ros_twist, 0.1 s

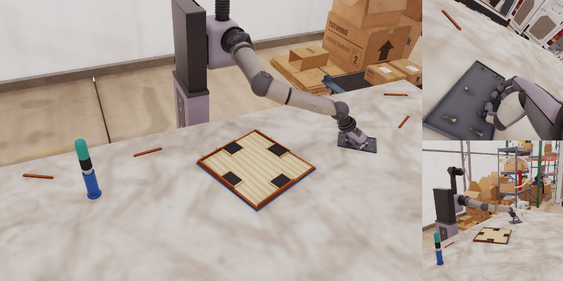R 374 -624 1, 13 23 -96, 66 -74 -9, 5, tips 15 27 90, 15 51 91, 6 37 62, -8 34 55. Base. Camera -547 -1505 914, 27 74 -61, 94 -34 0

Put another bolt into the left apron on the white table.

twist: {linear: {x: 0.000, y: 0.000, z: 0.000}, angular: {x: 0.00, y: 0.00, z: 0.00}}
gripper: {position: 0.000}
thumb: {thumb_x: 0.010, thumb_y: 0.030, thumb_z: -0.010}
index: {index_x: 0.010, index_y: -0.030, index_z: -0.010}
middle: {middle_x: 0.000, middle_y: 0.000, middle_z: -0.020}
ring: {ring_x: 0.000, ring_y: 0.000, ring_z: -0.013}
cmd_vel: {linear: {x: 0.000, y: 0.000}, angular: {z: 0.00}}
